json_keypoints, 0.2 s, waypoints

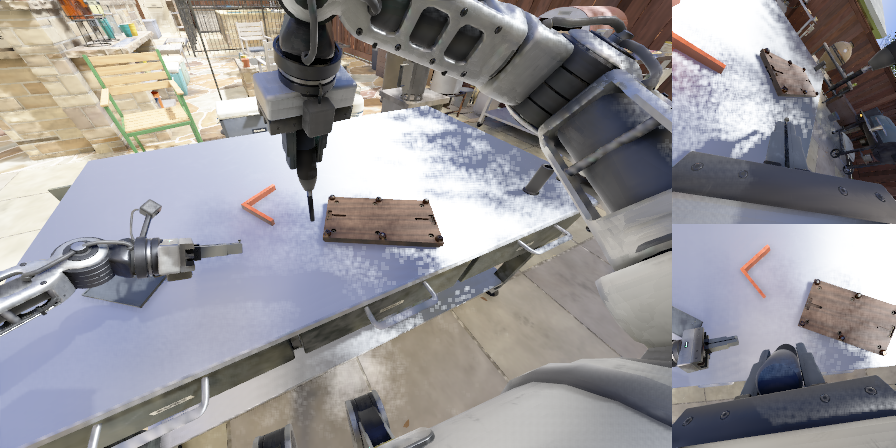R 447 -76 286, 32 5 -95, 19 -98 1, 34. L 456 85 103, 17 -91 -37, -75 -36 56, 2. Base. Head -18 45. Camera 118 -24 463, 67 -21 -71, -30 -95 0
{"right": {"points": [409.4, -82.4, 399.8, 442.3, -49.4, 285.9, 452.5, -102.6, 286.3]}, "left": {"points": [436.0, 194.4, 147.9, 447.6, 80.8, 109.5, 464.1, 88.8, 97.2]}, "base": [0.0, 0.0, 0.000], "head": [-0.306, 0.785]}

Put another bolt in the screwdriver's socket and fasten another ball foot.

{"right": {"points": [407.7, -36.6, 405.1, 441.6, -7.1, 291.6, 450.2, -50.4, 291.6]}, "left": {"points": [428.4, 173.8, 137.1, 438.6, 56.3, 112.0, 460.4, 62.6, 103.2]}}
